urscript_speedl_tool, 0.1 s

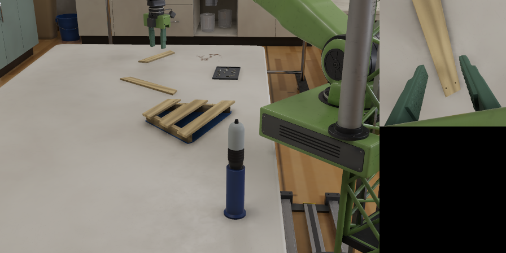R -146 575 2210, 0 100 0, 79 0 -62, 50. Base. Camera 1381, -1 39 92, 100 2 0

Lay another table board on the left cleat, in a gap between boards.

speedl(in_tool([0.000, 0.000, 0.030, 0.00, 0.00, 0.00]), a=5)
rq_move(132)
set_base([0.000, 0.000, 0.00])
